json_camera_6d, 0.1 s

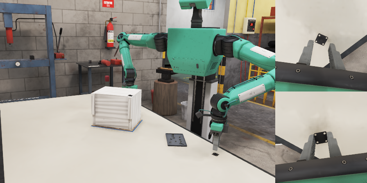R -60 70 1908, -1 97 24, -97 -7 24, 26. L 364 253 1165, -2 97 23, 47 -20 86, 32. Base. Camera 559, 2 -97 -24
{"right": {"position": [-0.060, 0.070, 1.908], "rotation": [-0.247, 0.226, -0.942, -0.969, -0.072, 0.237], "gripper": 0.026}, "left": {"position": [0.364, 0.253, 1.165], "rotation": [-0.884, -0.125, 0.451, 0.468, -0.197, 0.861], "gripper": 0.032}, "base": [0.000, 0.000, 0.000]}

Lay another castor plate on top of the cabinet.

{"right": {"position": [-0.060, 0.069, 1.908], "rotation": [-0.247, 0.226, -0.942, -0.969, -0.073, 0.237], "gripper": 0.019}, "left": {"position": [0.364, 0.257, 1.166], "rotation": [-0.888, -0.123, 0.444, 0.460, -0.199, 0.865], "gripper": 0.010}, "base": [0.000, 0.000, 0.000]}
